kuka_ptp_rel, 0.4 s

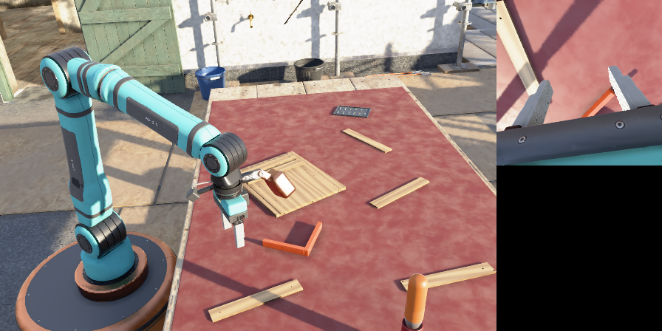R joints 36 3 104 1 73 -60, 559 -360 123, 0 0 -100, -40 92 0, 74. Base. Camera 653 -1273 832, -4 87 -49, 100 0 -8

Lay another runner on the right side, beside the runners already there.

PTP_REL {A1 6.60, A2 4.44, A3 -5.71, A4 0.08, A5 1.11, A6 -5.55}
GRIP(78.1)
